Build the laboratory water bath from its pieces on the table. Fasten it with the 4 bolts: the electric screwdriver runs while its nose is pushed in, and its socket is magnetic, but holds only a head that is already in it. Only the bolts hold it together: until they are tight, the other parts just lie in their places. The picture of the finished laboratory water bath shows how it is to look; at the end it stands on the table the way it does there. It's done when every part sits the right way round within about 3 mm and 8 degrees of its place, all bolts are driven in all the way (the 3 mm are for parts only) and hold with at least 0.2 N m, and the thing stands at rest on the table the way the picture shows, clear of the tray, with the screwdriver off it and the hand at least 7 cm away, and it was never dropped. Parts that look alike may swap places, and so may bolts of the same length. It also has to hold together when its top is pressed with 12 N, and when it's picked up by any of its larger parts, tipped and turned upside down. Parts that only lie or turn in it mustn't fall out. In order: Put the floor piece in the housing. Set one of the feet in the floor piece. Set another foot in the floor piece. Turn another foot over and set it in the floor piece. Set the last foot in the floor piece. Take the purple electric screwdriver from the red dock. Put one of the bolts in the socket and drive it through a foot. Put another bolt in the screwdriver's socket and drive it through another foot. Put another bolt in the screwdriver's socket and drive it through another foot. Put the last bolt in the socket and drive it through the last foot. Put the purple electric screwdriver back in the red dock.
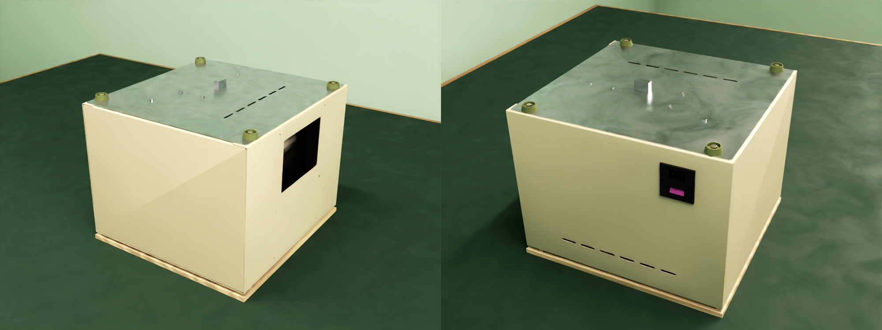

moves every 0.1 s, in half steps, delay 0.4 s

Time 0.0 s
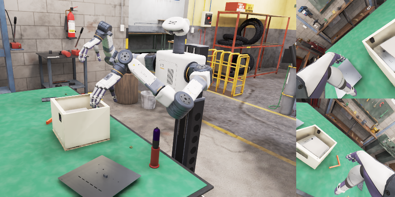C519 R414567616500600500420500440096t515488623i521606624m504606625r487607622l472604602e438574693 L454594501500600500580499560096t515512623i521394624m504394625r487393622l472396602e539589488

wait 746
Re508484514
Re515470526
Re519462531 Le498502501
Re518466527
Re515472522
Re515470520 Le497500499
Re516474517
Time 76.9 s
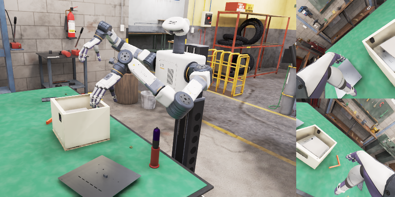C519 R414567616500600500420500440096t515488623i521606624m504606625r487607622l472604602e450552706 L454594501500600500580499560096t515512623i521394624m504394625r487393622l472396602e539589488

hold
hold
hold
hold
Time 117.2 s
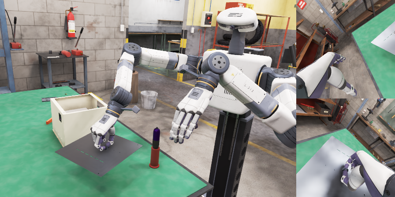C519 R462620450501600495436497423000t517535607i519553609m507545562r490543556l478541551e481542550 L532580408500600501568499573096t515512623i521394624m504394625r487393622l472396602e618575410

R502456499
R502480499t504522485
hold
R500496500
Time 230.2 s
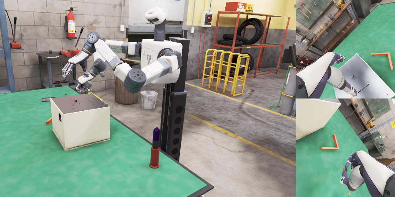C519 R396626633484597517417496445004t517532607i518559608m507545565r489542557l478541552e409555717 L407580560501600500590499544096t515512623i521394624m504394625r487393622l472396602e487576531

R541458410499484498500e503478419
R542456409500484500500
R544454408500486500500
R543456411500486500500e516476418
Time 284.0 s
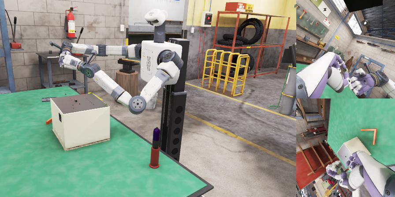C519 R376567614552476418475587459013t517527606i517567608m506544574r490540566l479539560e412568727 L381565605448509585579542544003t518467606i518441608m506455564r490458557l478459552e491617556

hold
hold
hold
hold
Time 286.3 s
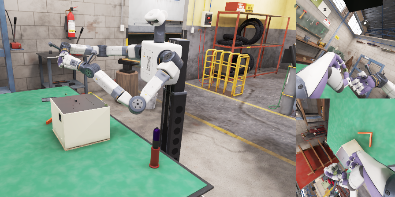C519 R372569621552476418475587458013t517527606i517567608m506544574r490540566l479539560e413569728 L381565605448509585579542544003t518467606i518441608m506455564r490458557l478459552e491617556

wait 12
L500504496495500498500
L497514482485504495500t500499500
L496524469474508494500
L492532456468508490500
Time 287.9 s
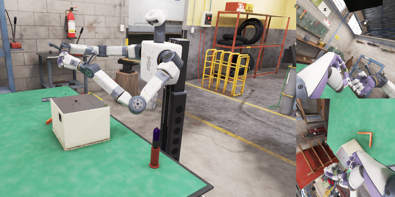C519 R372569621552476418475587458013t517527606i517567608m506544574r490540566l479539560e413569728 L381565605448509585579542544003t517467606i518441608m506455564r490458557l478459552e491617556

L494534453465508489500e510432429
L495534452463510489500
L496532454463510489500
L497534456463510489500
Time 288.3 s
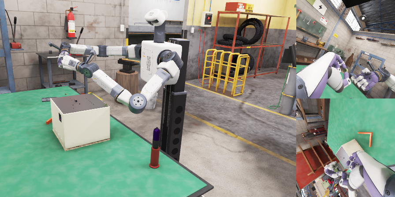C519 R372569621552476418475587458013t517527606i517567608m506544574r490540566l479539560e413569728 L380569600452524585583545534004t517467606i518441608m506455564r490458557l478459552e492609545

R500502500502500499500 L497534456463510489500
L496538454463512489500
L494538453462512487500
L492536454465510489500t501498498
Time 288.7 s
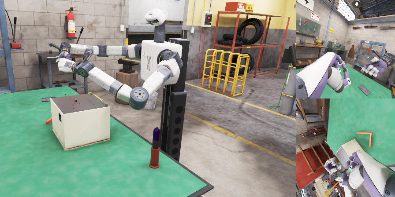C519 R372569621552476418475587458013t517527606i517567608m506544574r490540566l479539560e413568728 L380577591460548578588545517004t517467606i518441608m506455564r490458557l478459552e492598536

L491532456463510489500
L491534458463510489500
L490534461463510489500t500499499
L490538459463510489500
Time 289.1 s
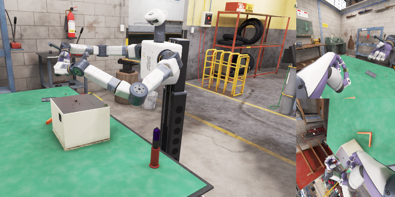C519 R372569621552477418475588459013t517527606i517567608m506544574r490540566l479539560e413568728 L379584582470566568591541501004t517467606i518441608m506455564r490458557l478459552e491594534

L491536458463510489500t499499499
L493536457462510487500
L492534460463508489500
L493538462463510489500
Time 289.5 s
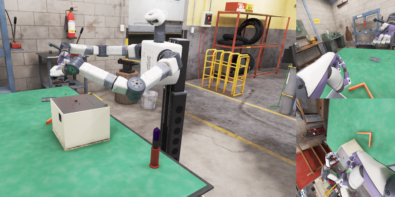C519 R372569621552477418475588459013t517527606i517567608m506544574r490540566l479539560e413568728 L377593572480585549594531484003t518467606i518441608m506455564r490458557l478459552e486585534

L493540462463510489500
L493540462465510489500
L494538464465508489500
L495532467469508489500
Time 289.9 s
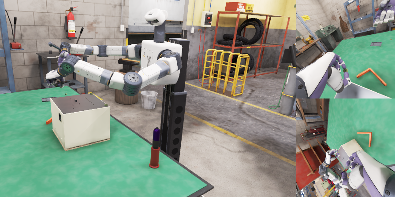C519 R372569621552477418475588459013t517527606i517567608m506544574r490540566l479539560e413568728 L376600563490596527594518471003t518467606i518441608m506455564r490458557l478459552e482579536

L496522476477506492500
hold
L498504496
L499500498498500501500
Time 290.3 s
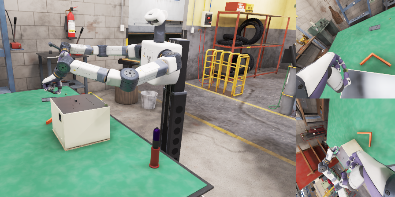C519 R372569621552477418475588459013t517527606i517567608m506544574r490540566l479539560e413568728 L375608555499600505593503462003t518467606i518441608m506455564r490458557l478459552e478575540

hold
hold
hold
hold
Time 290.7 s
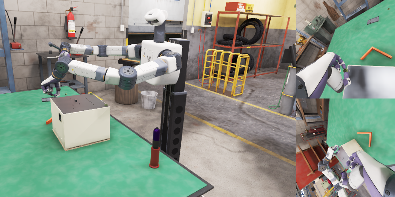C519 R372569621552477418475588459013t517527606i517567608m506544574r490540566l479539560e413568728 L375609553501600500592499461003t518467606i518441608m506455564r490458557l478459552e477574541

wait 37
L499504503
L498512505
L498516505
L499516503
L498512501
L500510500
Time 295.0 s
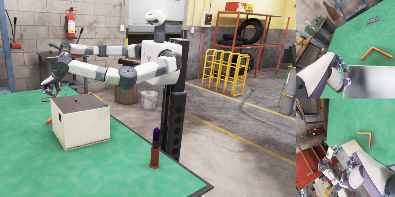C519 R372569621552477418475588459013t517527606i517567608m506544574r490540566l479539560e413568728 L375610553500600499592499461003t518467606i518441608m506455564r490458557l478459552e477575541

L501506502
L500504500t500499500
L500502500
hold
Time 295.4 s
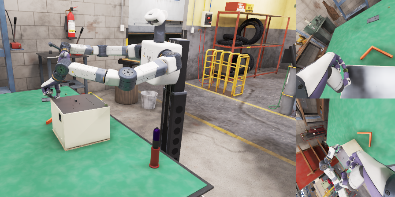C519 R372569621552477418475588459013t517527606i517567608m506544574r490540566l479539560e413568728 L375613554501600499592499461003t518467606i518441608m506455564r490458557l478459552e476576541

Li501504498
hold
hold
hold
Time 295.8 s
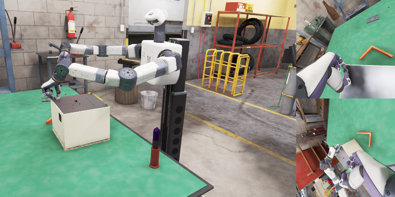C519 R372569621552477418475588459013t517527606i517567608m506544574r490540566l479539560e413568728 L375614554500600499592499461004t518467606i518441608m506455564r490458557l478459552e477576541

hold
L500502500t500498498
Le501494497
hold
L500500500
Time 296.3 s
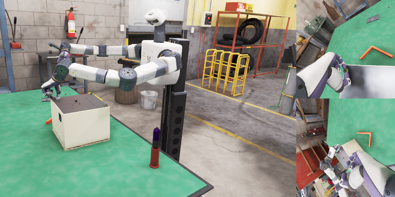C519 R372569621552477418475588459013t517527606i517567608m506544574r490540566l479539560e413568728 L375614554500600499592499461004t518467607i519441608m506455564r490458557l478459552e477576541

hold
hold
hold
Lt500499500i500503499
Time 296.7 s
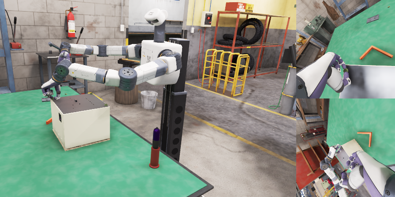C519 R372569621552477418475588459013t517527606i517567608m506544574r490540566l479539560e413568728 L375614554500600499592499461003t518467606i519441608m506455564r490458557l478459552e477576541

Li500501500
Lt500501500i500499500
Lt500503500i500497500
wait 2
Lt500504500i500495500m500500502r500501501l500501501
